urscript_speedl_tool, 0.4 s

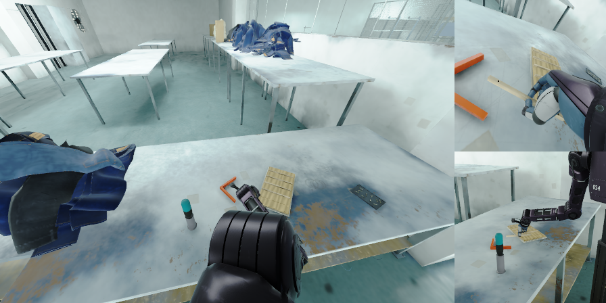R 112 722 500, -15 98 16, 73 0 68, 0, tips 15 31 90, 16 46 91, 6 38 55, -8 35 49, -18 34 44. Base. Head -70 39. Camera 789, 0 63 78, 100 0 0

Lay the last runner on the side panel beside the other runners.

speedl(in_tool([-0.148, 0.128, -0.024, 0.22, -0.05, -0.32]), a=5)
rq_move(255)
set_thumb([0.000, 0.000, 0.000])
set_index([0.000, 0.000, 0.000])
set_middle([0.000, 0.000, 0.000])
set_ring([0.000, 0.000, 0.000])
set_little([0.000, 0.000, 0.000])
set_base([0.000, 0.000, 0.000])
set_head([0.00, 0.00])
